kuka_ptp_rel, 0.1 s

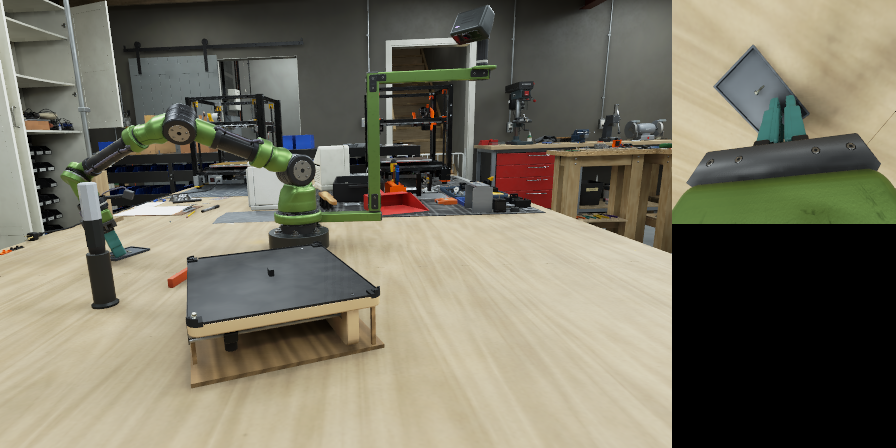R joints 56 62 -42 68 1 92 -70, 72 -482 19, -18 24 -95, 80 61 0, 9. Camera 1141 149 301, -98 -4 -20, -3 100 -3

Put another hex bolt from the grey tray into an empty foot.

GRIP(0.1)
